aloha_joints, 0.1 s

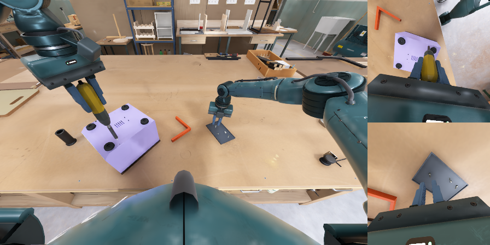R joints 91 22 -121 61 107 -63 -130, 582 -179 51, 2 2 -100, -24 -97 -2, 17. L joints 113 57 -84 116 113 -107 -62, 366 234 346, 0 0 -100, -83 56 0, 29. Torso joints 372. Base. Head 0 46. Camera 110 0 540, 69 0 -72, 0 -100 0
[1.966, 0.997, -1.461, 2.018, 1.971, -1.866, -1.074, 0.26, 1.594, 0.376, -2.105, 1.072, 1.865, -1.103, -2.277, 0.15, 0.372, 0.000, 0.000, 0.000, 0.001, 0.803]

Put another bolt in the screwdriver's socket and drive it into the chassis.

[1.965, 1.002, -1.460, 2.020, 1.969, -1.869, -1.077, 0.00, 1.576, 0.359, -2.102, 1.021, 1.878, -1.128, -2.288, 0.15, 0.372, 0.000, 0.000, 0.000, 0.002, 0.801]
